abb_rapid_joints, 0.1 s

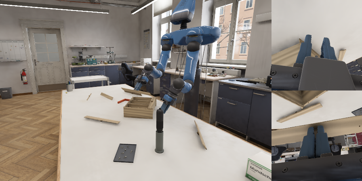R joints -42 41 70 -13 -68 18, 655 237 216, 65 29 -71, -42 91 0, 7. L joints 39 24 85 26 -98 77, 556 472 98, 40 -24 -89, 88 37 29, 23. Torso joints 637. Base. Camera 1129 1381 501, -37 -90 -23, -92 38 -2
T_ROB_R: MoveAbsJ [-42.0,41.5,69.6,-13.4,-67.5,17.5], vmax, fine, tool0;
T_ROB_R: g_MoveTo 6.7;
T_ROB_L: MoveAbsJ [38.8,24.4,84.9,26.0,-97.9,77.2], vmax, fine, tool0;
T_ROB_L: g_MoveTo 23.1;
Set_torso [636.9];
Set_base [0.0,0.0,0.0];

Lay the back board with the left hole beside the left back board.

T_ROB_R: MoveAbsJ [-43.8,44.0,67.5,-15.3,-79.2,31.9], vmax, fine, tool0;
T_ROB_R: g_MoveTo 0.0;
T_ROB_L: MoveAbsJ [38.4,24.4,85.1,15.2,-97.9,64.0], vmax, fine, tool0;
T_ROB_L: g_MoveTo 19.1;
